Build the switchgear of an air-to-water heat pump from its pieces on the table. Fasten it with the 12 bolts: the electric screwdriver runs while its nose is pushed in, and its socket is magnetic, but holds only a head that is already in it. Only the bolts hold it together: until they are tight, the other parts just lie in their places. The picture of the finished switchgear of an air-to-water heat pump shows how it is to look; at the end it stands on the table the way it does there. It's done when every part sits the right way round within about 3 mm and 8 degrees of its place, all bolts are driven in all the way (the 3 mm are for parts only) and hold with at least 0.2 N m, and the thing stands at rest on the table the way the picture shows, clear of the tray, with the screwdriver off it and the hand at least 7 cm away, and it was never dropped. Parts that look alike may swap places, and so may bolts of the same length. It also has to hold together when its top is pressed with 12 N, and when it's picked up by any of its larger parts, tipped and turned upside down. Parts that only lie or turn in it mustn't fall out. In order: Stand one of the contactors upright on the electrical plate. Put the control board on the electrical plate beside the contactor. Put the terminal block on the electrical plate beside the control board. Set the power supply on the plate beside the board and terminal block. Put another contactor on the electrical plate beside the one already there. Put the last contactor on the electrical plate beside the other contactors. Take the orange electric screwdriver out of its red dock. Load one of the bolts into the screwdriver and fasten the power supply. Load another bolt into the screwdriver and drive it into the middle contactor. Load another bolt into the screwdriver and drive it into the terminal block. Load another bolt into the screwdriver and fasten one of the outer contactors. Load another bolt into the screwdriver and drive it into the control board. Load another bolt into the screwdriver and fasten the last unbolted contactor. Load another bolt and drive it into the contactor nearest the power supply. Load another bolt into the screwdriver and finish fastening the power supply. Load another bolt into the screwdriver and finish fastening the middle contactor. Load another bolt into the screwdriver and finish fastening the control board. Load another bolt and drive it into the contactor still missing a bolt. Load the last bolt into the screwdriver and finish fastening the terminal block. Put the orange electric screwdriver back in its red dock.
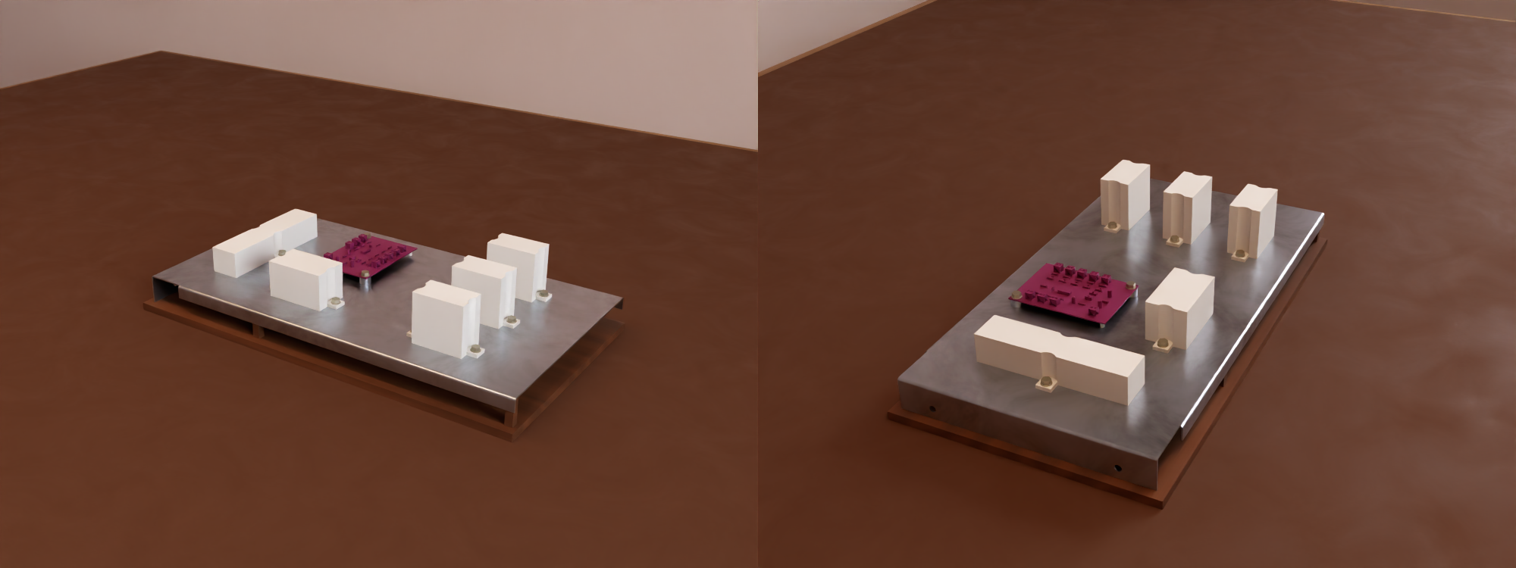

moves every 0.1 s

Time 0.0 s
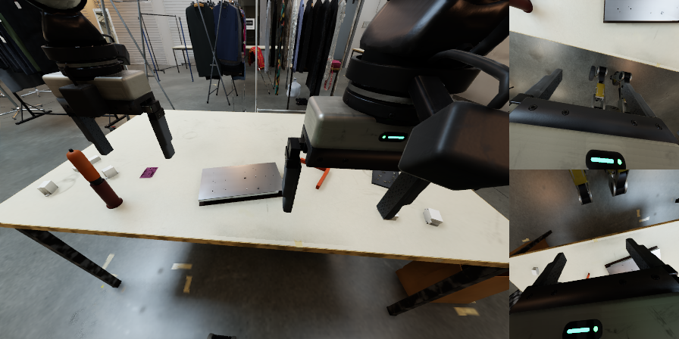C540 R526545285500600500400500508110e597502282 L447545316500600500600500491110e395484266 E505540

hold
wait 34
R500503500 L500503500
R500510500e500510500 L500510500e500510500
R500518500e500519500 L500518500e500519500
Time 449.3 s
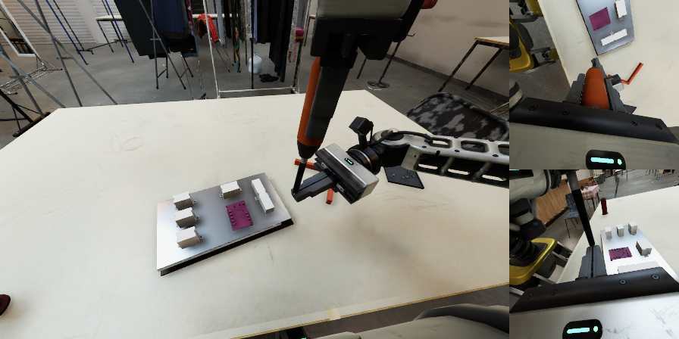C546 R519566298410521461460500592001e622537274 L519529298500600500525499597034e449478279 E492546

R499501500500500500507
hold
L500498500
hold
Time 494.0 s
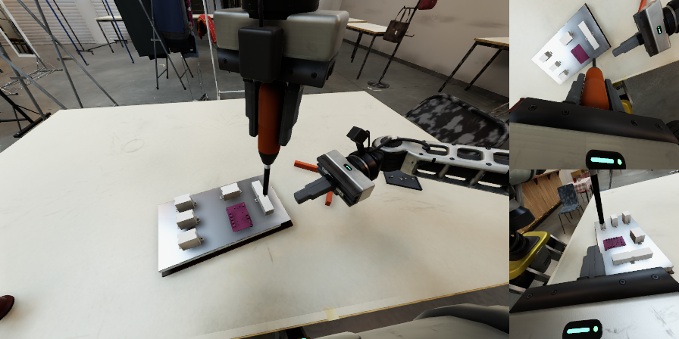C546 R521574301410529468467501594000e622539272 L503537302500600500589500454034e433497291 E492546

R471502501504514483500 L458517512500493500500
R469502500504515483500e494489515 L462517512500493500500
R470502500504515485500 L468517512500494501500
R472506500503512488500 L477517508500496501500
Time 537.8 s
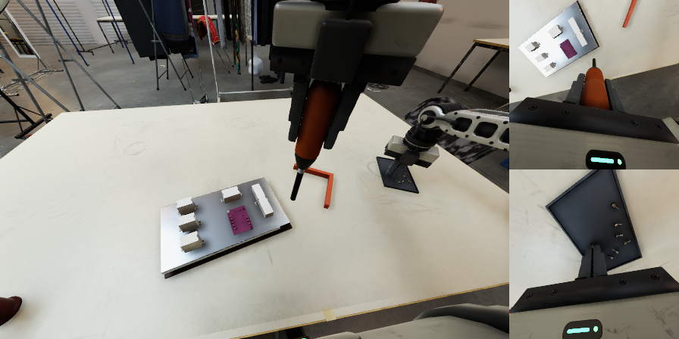C546 R615608348500600500584500445002e620533278 L519534297500600500594501465034e448493290 E492546

R498480499500498501500
R494477497499496502500
R487480494498489505500
R479485490497482509500
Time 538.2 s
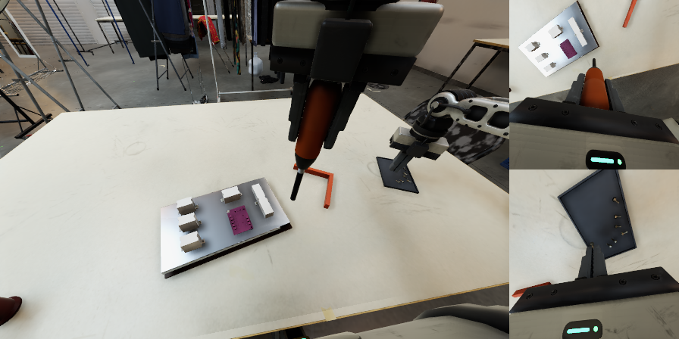C546 R612599347496600499588503453002e621532276 L519534297500600500594501465034e448493290 E492546

R472490485497477513500
R467493482498474515500
R465494481499472516500e503497494
R465494481501472517500
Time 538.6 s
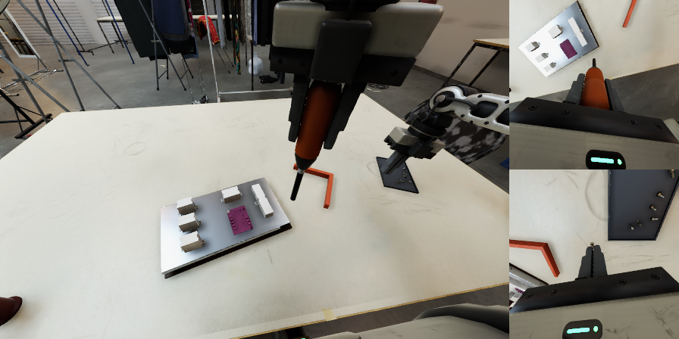C546 R598596339477597491597521489002e622532274 L519535297500600500594501465034e448493290 E492546

R466494481502473518500
R467494481503474518500
R466493482505474519500
R466494482506475520500
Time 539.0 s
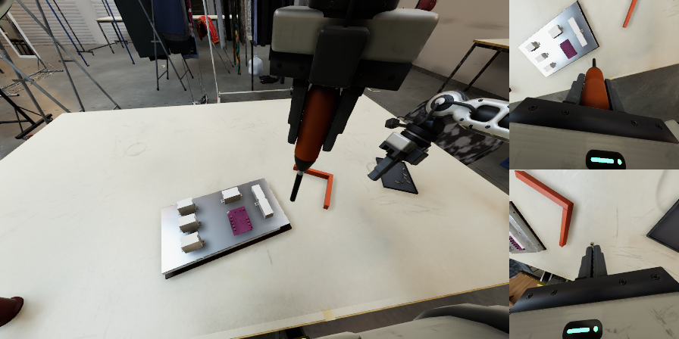C546 R583593331457589482584546528002e623532271 L519535297500600500594501465034e448493290 E492546

R467494482507476520500
R467493481509477520500
R466492482510478521500
R466491483511479522500
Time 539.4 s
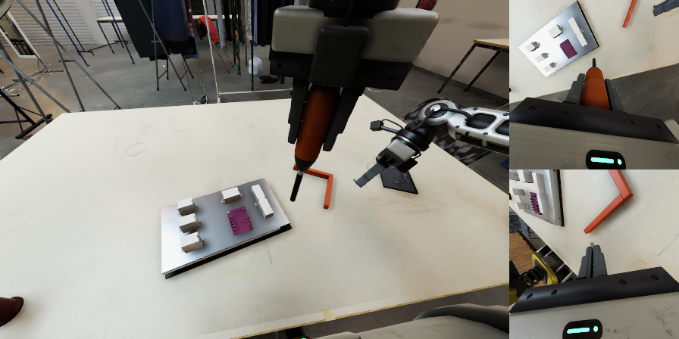C546 R569590323440576475551561560002e624534270 L519535297500600500594501465034e448493290 E492546

R467491483513480522500
R467491481514481522500
R466491481515482523500
R466492482515483523500
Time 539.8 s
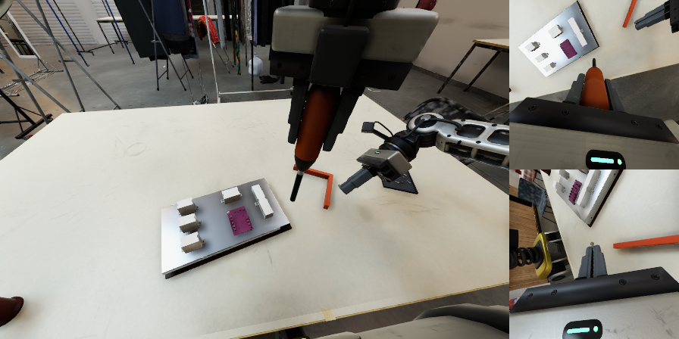C546 R554587315425559469510556582002e624535269 L519535297500600500594501465034e448493290 E492546

R467492483516485523500
R467491483517486524500
R468491483518488524500e498504505
R468492484518490524500
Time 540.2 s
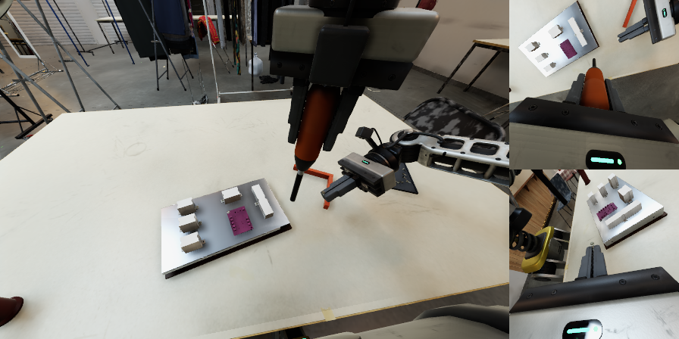C546 R539583307415539464475531592002e623537270 L519535297500600500594501465034e448493290 E492546

R470490485517492522500
R472490484514493519500
R474491485510496513500
R476493488505498507500
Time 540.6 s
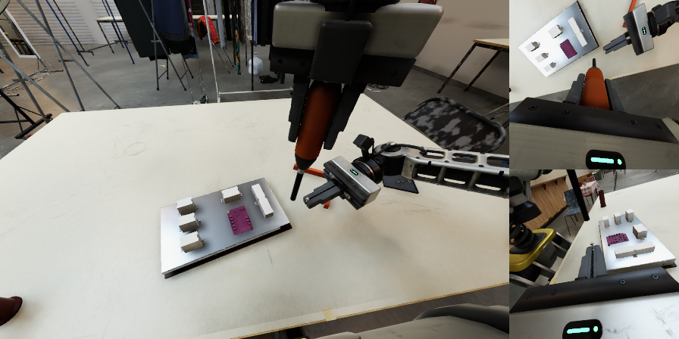C546 R527578301410522462461502592002e622540273 L519535297500600500594501465034e448493290 E492546

R479494490
R483495492
R489497495
R493498497
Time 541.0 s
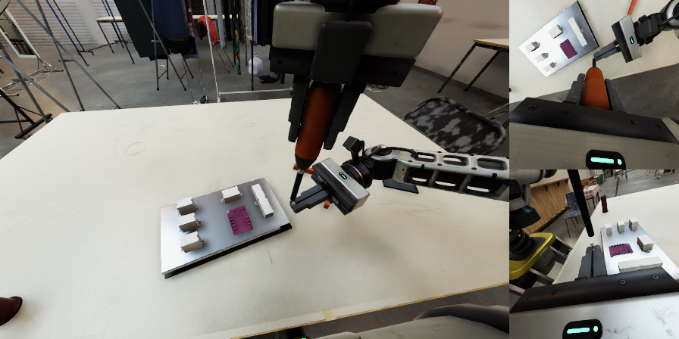C546 R519576297410521461460500592002e621541275 L519535297500600500594501465034e448493290 E492546

hold
hold
hold
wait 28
R500497501
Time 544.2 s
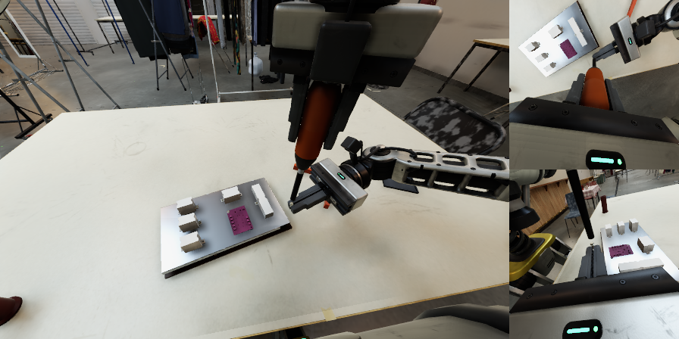C546 R518576297410521461460500592002e620541275 L519535297500600500594501465034e448493290 E492546

R501493502
R501492502
R501494501
R500496500
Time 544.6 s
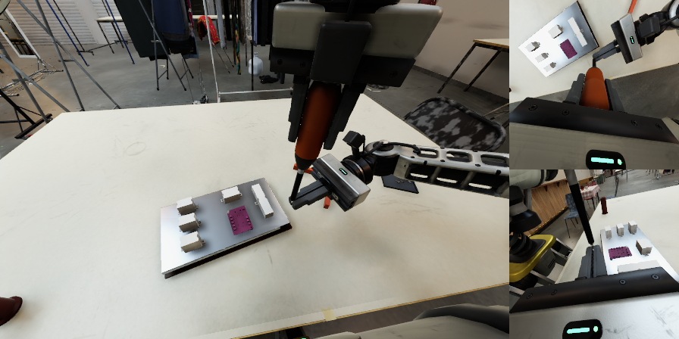C546 R519573298410521461460500592002e621540275 L519535297500600500594501465034e448493290 E492546

hold
R499499499
hold
R498499499
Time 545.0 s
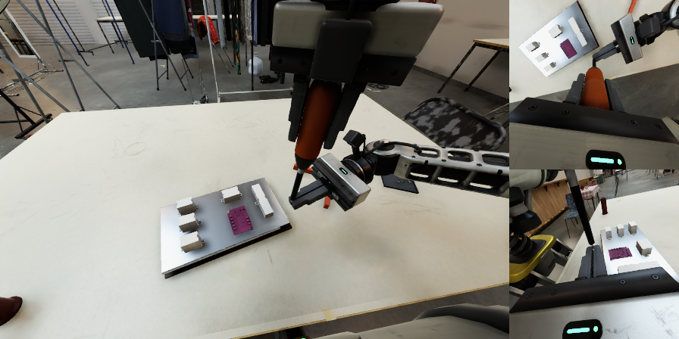C546 R518573297410521461460500592002e621540275 L519534297499600500594501465034e448493290 E492546

hold
L501500500500492499500
R500499501 L501500500501479499500
R501499501 L501500500501471499500
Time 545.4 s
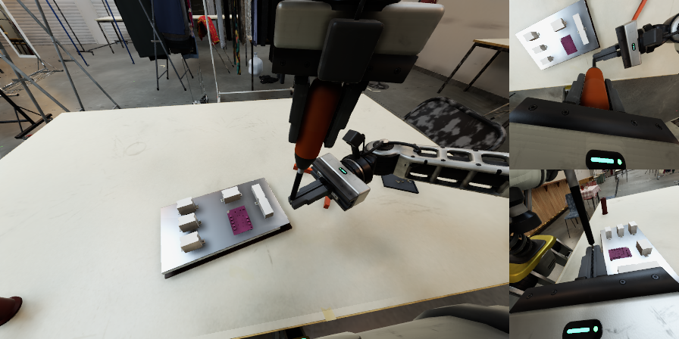C546 R518573298410521461460500592002e621540275 L519534297499600501599501485034e448492289 E492546

L501500500500469499500
R501499501 L500500500500468499500
R502499501 L500500500500468500500
L500500499500469500500e500490493
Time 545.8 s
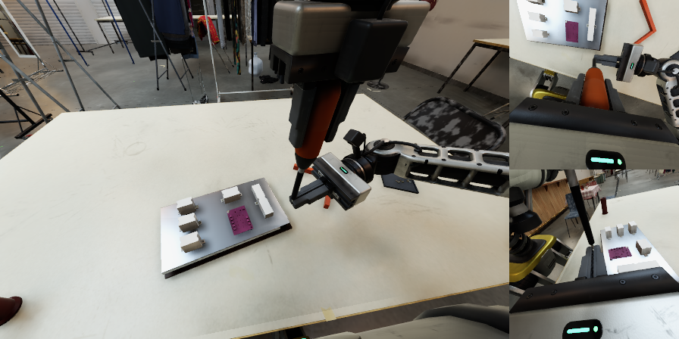C546 R519573298410521461460500592002e621540275 L519534297500600501595500533034e448488287 E492546

R500499500 L500500499500469500500
L500500500499469501500
R499500499 L500500500499469501500
L500499500500468500500
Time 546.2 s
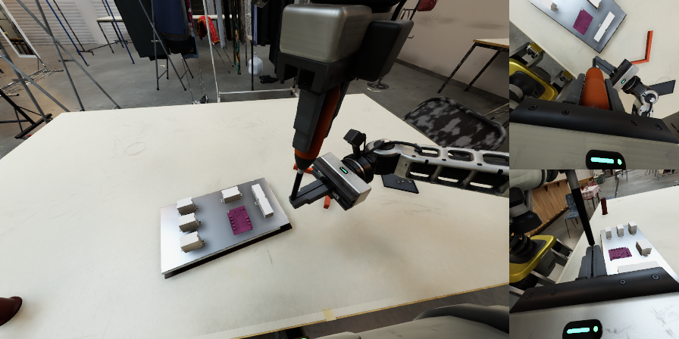C546 R518573298410521461460500592001e621540275 L519535297499600500569500572034e448485284 E492546

R500500499 L500499500500468500500e500490491
L500498501500469500500
R500499500 L500498501501469500500
L500498500501477500500
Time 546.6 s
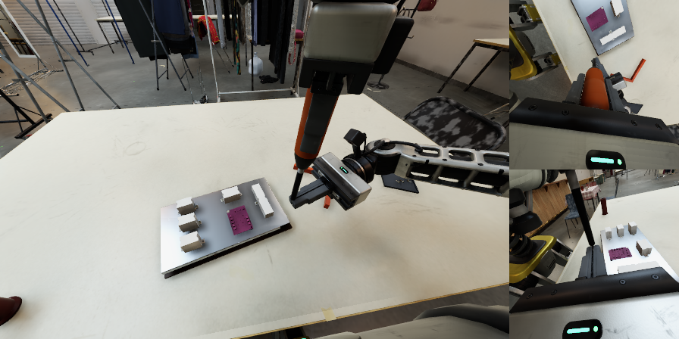C546 R518572298410521461460500592001e621540275 L519534298500600500530500596034e449481281 E492546

L500499500501490500500
hold
hold
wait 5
R500501500
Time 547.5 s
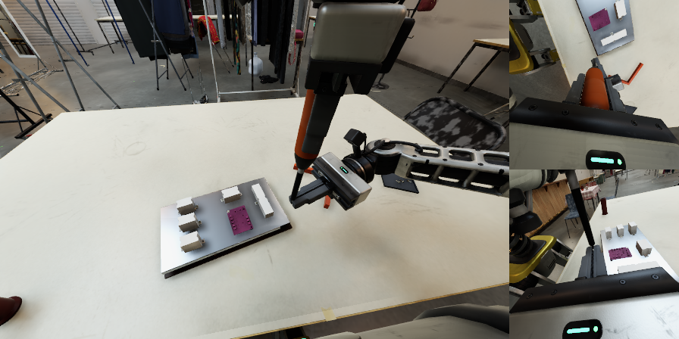C546 R519572298410521461460500592002e621540275 L519534298500600500525500597034e449480280 E492546

R500502500501500500514
R500501500501500500506
R500500500500500500500
hold
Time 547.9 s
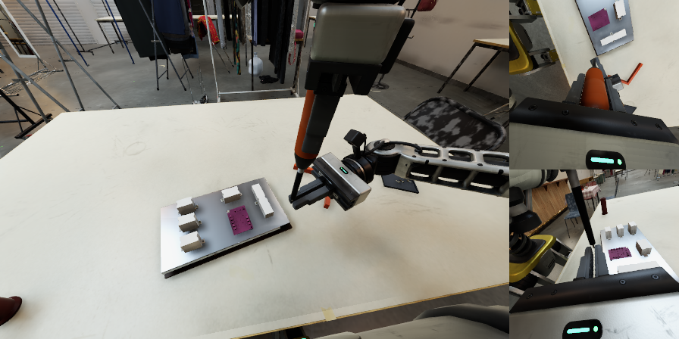C546 R519573298410521461460500592005e621540275 L519534298500600501525499597034e449480280 E492546

R500501500e500497502
R500502499 Le500499499
R500504500
R500508500
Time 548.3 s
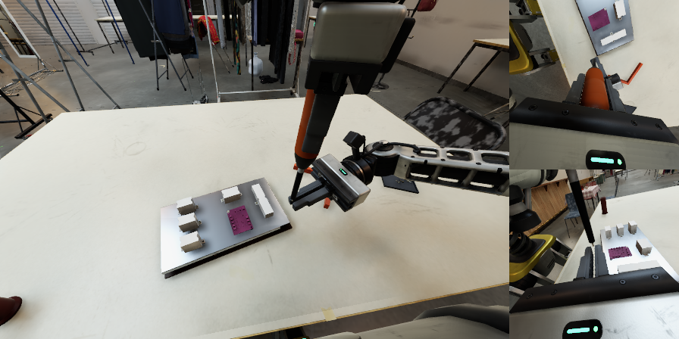C546 R519574298410521461460500592005e621539275 L519534298500600501526499597034e449480280 E492546

R500509500
R500507499
R500505499
hold
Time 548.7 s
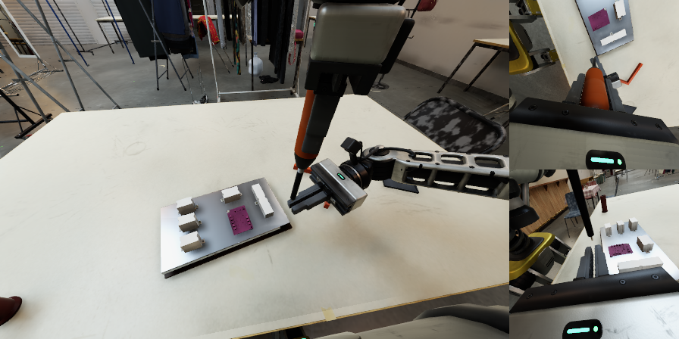C546 R519577297410521461460500592005e620540276 L519534298500600501526499597034e449480280 E492546

hold
hold
hold
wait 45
L499499500
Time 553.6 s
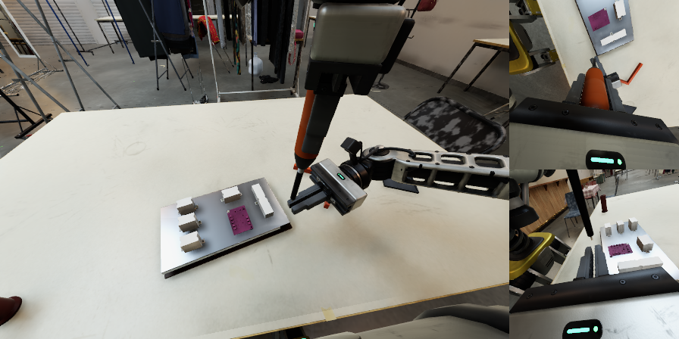C546 R519577297410521461460500592005e620540276 L519534298500600501526499597034e449480280 E492546

R505501502 L494501499
R512501505500500500512 L487504498499501500500
R521502509497501497500 L475507497499503500500
R528503512494502493500 L465510495500505500500
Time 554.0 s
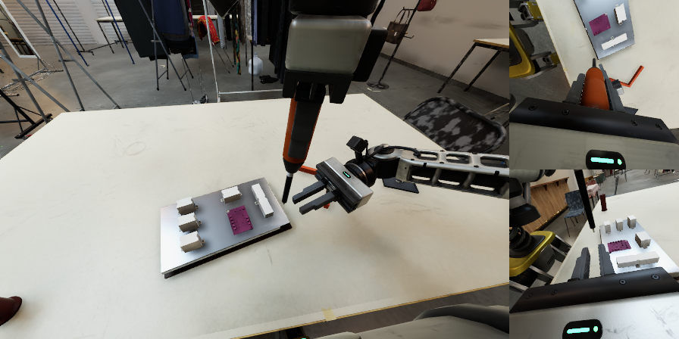C546 R524577300410522461461502592017e621539274 L513536297500600500528500596034e442480281 E492546

R531505514489504488500 L457512493500505500500e458502496
R530506513483506482500 L454513493500505500500
R528507513480509479500 L453513493500506500500
R527508513480511477500 L453514493500506501500
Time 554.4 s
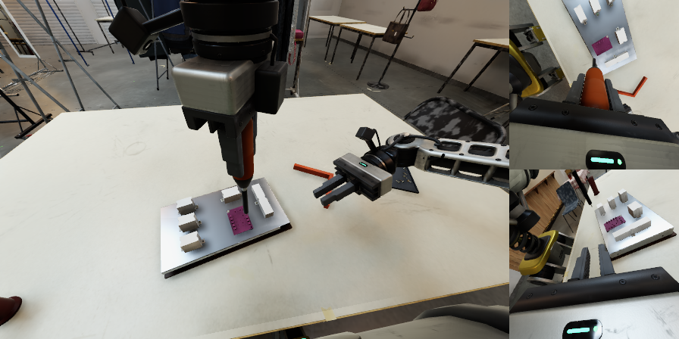C546 R537580306414535463474531591017e623536270 L493543294501600501536499593034e423483279 E492546

R528508512480512477500 L454515492499506501500e458511487
R529508511480513478500 L456515492499505500500
R529508511480515478500 L463515494500504500500
R529508512481516478500 L472517496500504501500
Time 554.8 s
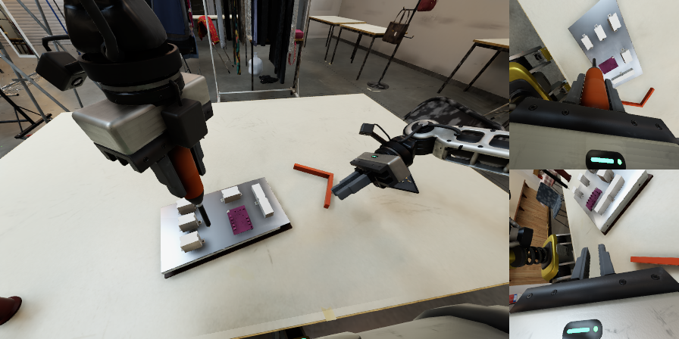C546 R550583311421552467507561579017e625534267 L475550291501600500543499590034e405489273 E492546

R529507513482517478500 L484515498
R529506513483518478500 L493511499
R529506512484520479500 L498506499
R529507512485521479500
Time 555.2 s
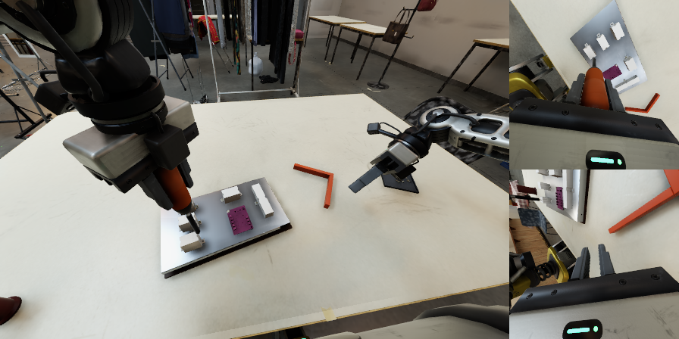C546 R562586316433568471548570553017e625533266 L470555290500600500545500589034e401492272 E492546

R528507512486522480500
R528507513487523480500
R529507513488524481500
R529506512489525481500
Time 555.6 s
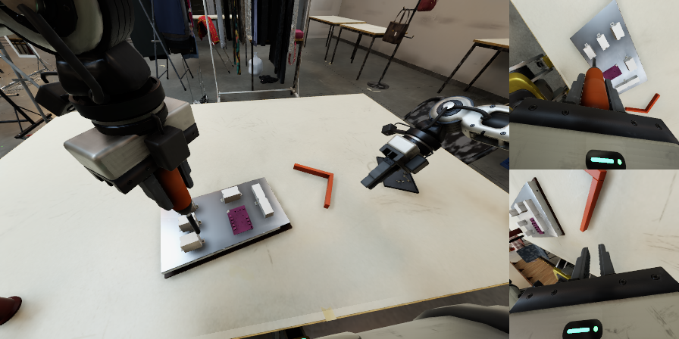C546 R575589322446581478580558517017e625532266 L470555290500600500545500590034e401492272 E492546

R529506512490526481500
R530506512491526482500
R530506512493527483500
R530506513494528483500
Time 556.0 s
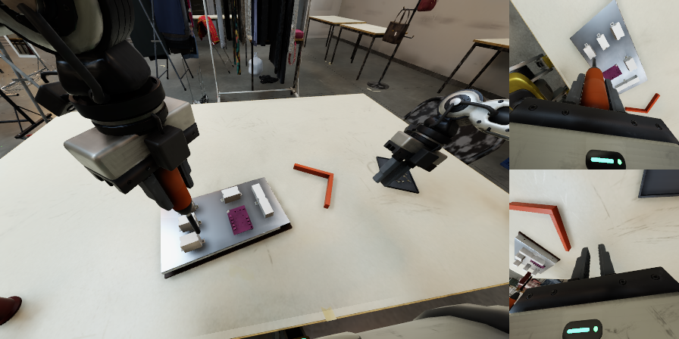C546 R588592327462591484591534476017e625532266 L470555290500600500545500590034e401492272 E492546

R530506514495528484500
R530506513496529485500
R530506512498529485500
R529506512499529485500
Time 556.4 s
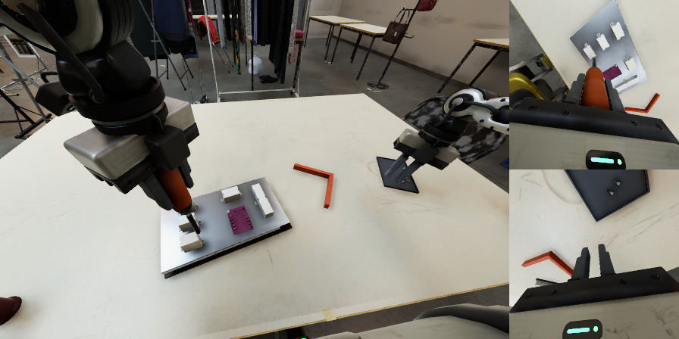C546 R602594333479597492576511437017e625532267 L470555290500600500545500590034e401492272 E492546

R529506512500530486500
R529506512502529487500e499497502
R525508511503524489500
R518512508502518492500
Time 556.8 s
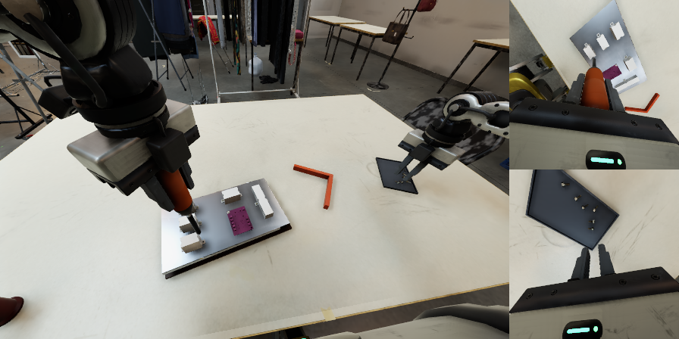C546 R614598338496600499545501411017e624532268 L470556290500600501545500590034e401493272 E492546

R511513505501511495500
R504511502501505498500
R501507500
R500503500
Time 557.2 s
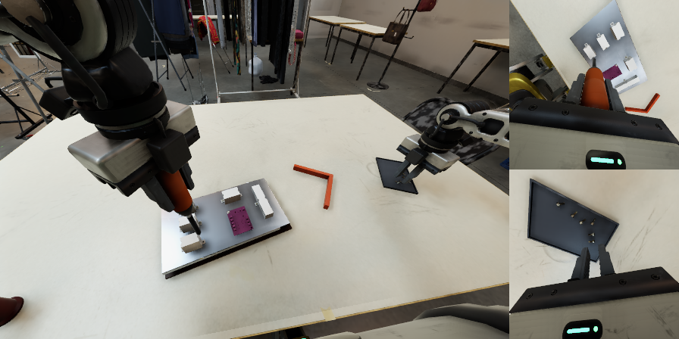C546 R617603339500600500535500406017e624533269 L470556290500600500545500589034e401493272 E492546

R500501500
hold
hold
hold
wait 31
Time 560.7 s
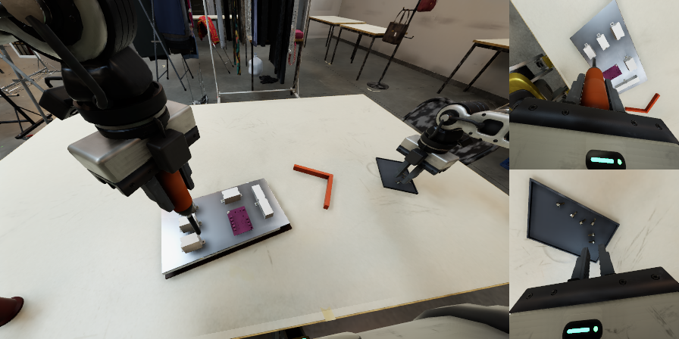C546 R616603339500600500535500406017e624533269 L470556290500600500545500590034e401493272 E492546

L500501500
L500505499
L500511498
L500515499
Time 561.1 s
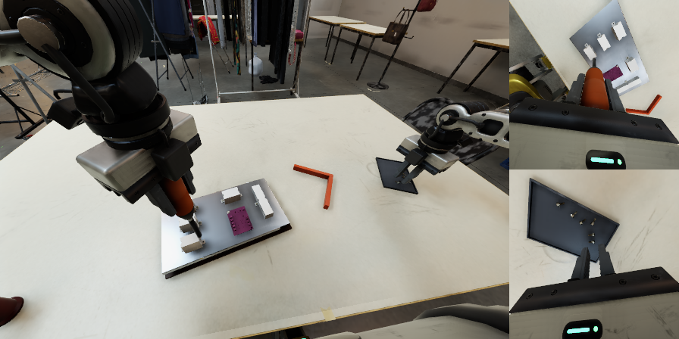C546 R616603339500600500535500406017e624533269 L470560290500600500545500589034e401494273 E492546

L500515499
L500514500
L500510500
L500505500e501501498
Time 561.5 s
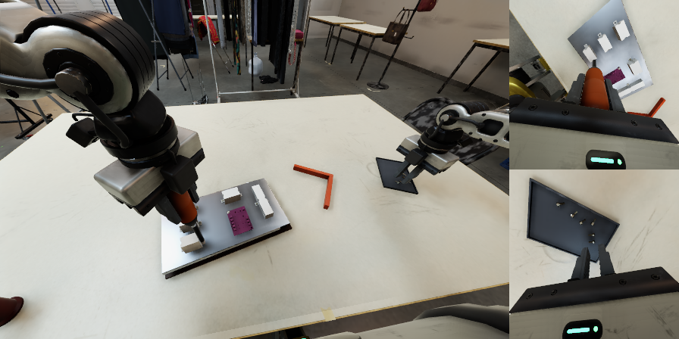C546 R617603339500600500535500406017e624533269 L470565290500600500545500589034e401496275 E492546

Re500499501 L500503500
L500501500
L500502500
hold
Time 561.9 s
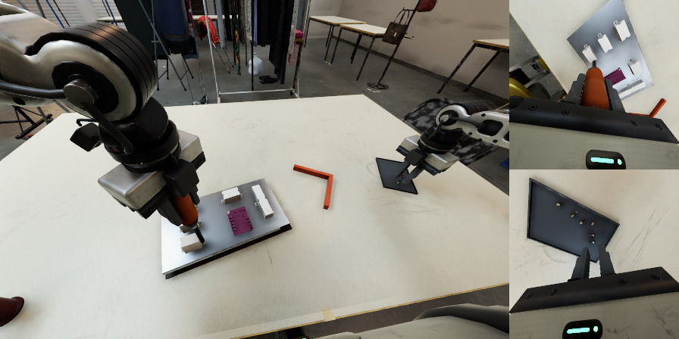C546 R616603339500600500535500406017e624533269 L470567290500600500545500589034e401496275 E492546

L500500500
hold
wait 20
R500502500
R500504501500501500500
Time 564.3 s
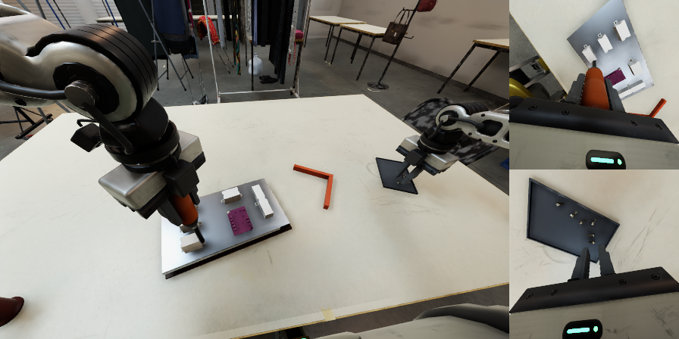C546 R616604339500600500535500406017e624533269 L470567290500600500545500589034e401496275 E492546

R500507502
R501508502500502500500
R501508501
R500508500500501500500
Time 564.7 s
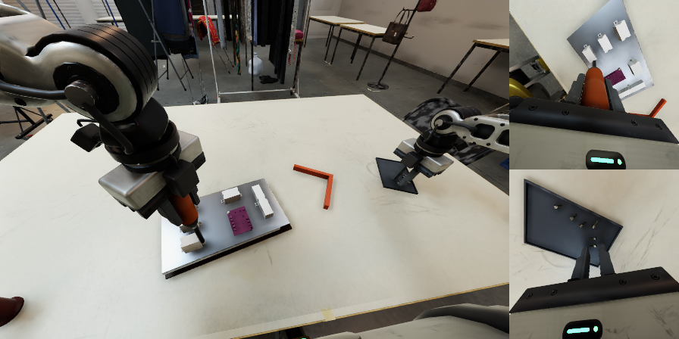C546 R617607340500600500533500406017e623533270 L470567290500600500545500589034e401496275 E492546

R499507500
R499505501
R500503500
R500503500
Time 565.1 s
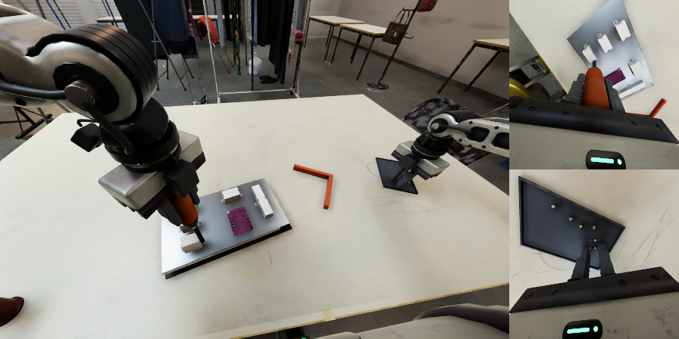C546 R616609340500600500533500406017e623534271 L470567290500600500545500589034e401496275 E492546

hold
hold
R500501500500500500492
hold
R500501500
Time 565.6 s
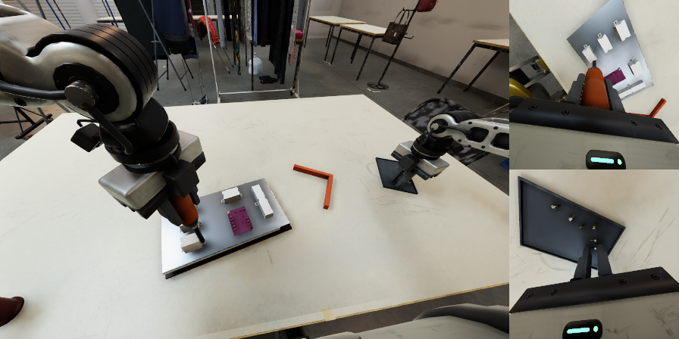C546 R617609340500600500533500405012e623534271 L470567290500600500545500589034e401496275 E492546

hold
R500501500500500500497
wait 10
R500499500
R500497500
R500495500500498500500
R500495501500495500500
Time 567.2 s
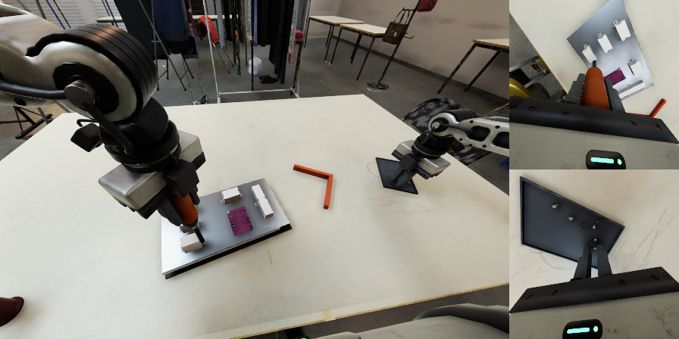C546 R616608340500600500534500406012e623534271 L470567290500600500545500589034e401496275 E492546

R499496503500491500500
R497498504500488500500
R497499504500485500500
R497500503500484500500
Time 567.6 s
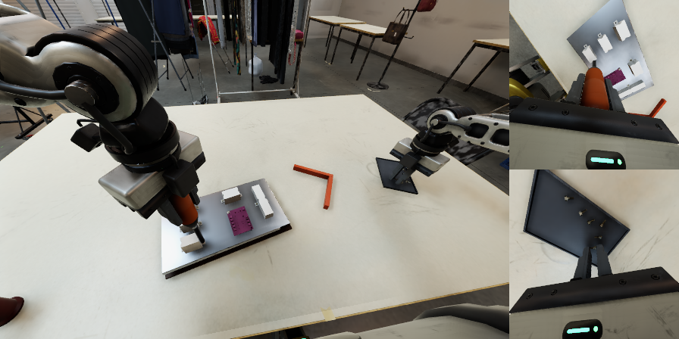C546 R616607342500600500550500413012e623534272 L470567290500600500545500589034e401496275 E492546

R498501503500487500500
R498502502500490500500
R499504501500494500500
R500505501
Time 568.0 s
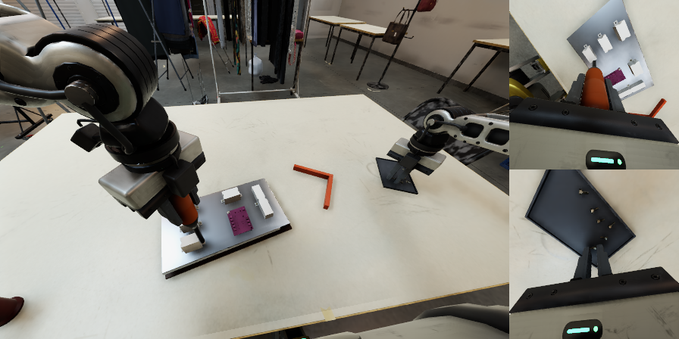C546 R615608343500600500563500422012e622534273 L470567290500600500545500589034e401496275 E492546

R500504501
R500502500
hold
R501501500500500500505
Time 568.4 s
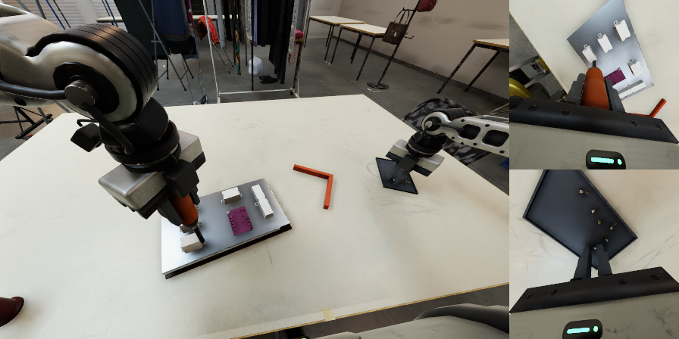C546 R615609343500600500563500422012e622535274 L470567290500600500545500589034e401496275 E492546

hold
R500500500
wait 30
R500499500
R500496500500500500494
